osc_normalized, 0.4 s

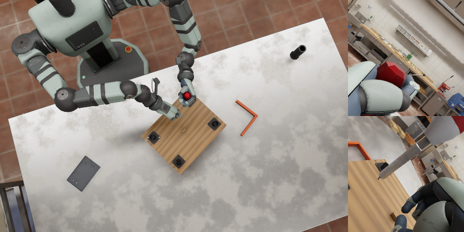R 592 140 207, 20 11 -97, 86 45 23, 0, tips 15 30 91, 15 49 92, 5 36 62, -8 33 55. L 603 154 376, 33 -94 10, -94 -34 -7, 0, tips 31 -55 85, 16 -29 61, 5 -28 60, -7 -25 56. Base. Camera 758 34 1418, -13 8 -99, 55 84 0

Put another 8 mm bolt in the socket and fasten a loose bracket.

[-0.003, 0.001, 0.002, 0.000, 0.000, 0.000, 1.00, 0.000, 0.000, 0.000, 0.000, 0.000, 0.000, 0.000, 0.000, 0.000, 0.000, 0.000, 0.000, -0.003, 0.002, 0.002, 0.000, 0.000, 0.000, 1.00, 0.000, 0.000, 0.000, 0.000, 0.000, 0.000, 0.000, 0.000, 0.000, 0.000, 0.000, 0.000, 0.021, 0.079, 0.000]
